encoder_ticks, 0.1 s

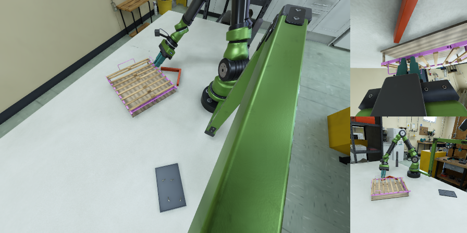R joints 48 28 26 125 -109 -40 -120, 401 -32 68, 44 52 -73, -77 64 -1, 11. Camera 12 444 528, 23 -41 -88, -87 -49 0
2600,2369,2344,3465,814,1590,685,11

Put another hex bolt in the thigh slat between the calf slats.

2582,2295,2370,3526,879,1660,713,11
